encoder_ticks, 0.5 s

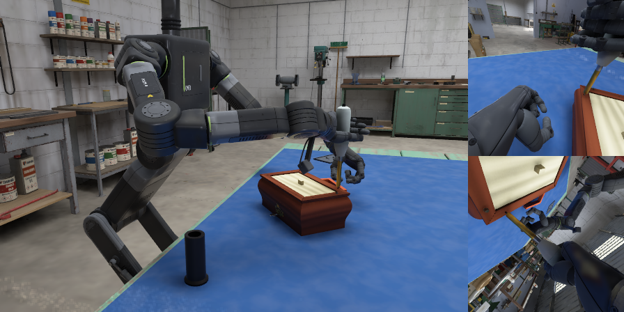R joints 54 44 -54 83 -53 36 18, 623 -137 237, 90 42 -12, -43 88 -20, 0, tips 18 65 116, 20 80 126, 4 43 122, -12 59 120, -28 90 109. L joints 43 10 -40 67 59 -49 21, 577 -42 75, -17 -64 -75, -97 26 0, 2, tips 17 -34 106, 18 -59 107, 6 -44 74, -10 -40 66, -22 -39 59. Torso joints 310. Base. Camera 630 -1067 401, -35 91 -24, 93 36 -1
2658,2550,1433,2991,1442,2458,2255,0,18,65,116,20,80,126,4,43,122,-12,59,120,-28,90,109,2541,2163,1596,2809,2724,1493,2286,2,17,-34,106,18,-59,107,6,-44,74,-10,-40,66,-22,-39,59,310,0,0,2048

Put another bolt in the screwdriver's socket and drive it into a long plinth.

2659,2553,1430,2996,1439,2456,2260,0,20,85,103,21,74,126,6,35,118,-12,60,120,-28,91,109,2540,2163,1596,2809,2724,1493,2287,2,17,-35,106,18,-59,107,6,-44,73,-10,-40,66,-21,-39,59,310,0,0,2048
